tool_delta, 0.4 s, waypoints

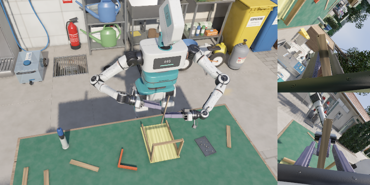R 183 1091 961, 98 19 -8, 4 -54 -84, 56. L 234 1141 926, -100 5 -1, -2 -56 -83, 29. Base. Camera 1395, 3 71 71, 100 -4 0

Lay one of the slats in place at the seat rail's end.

R500503545500500501500 L500500500500500500490
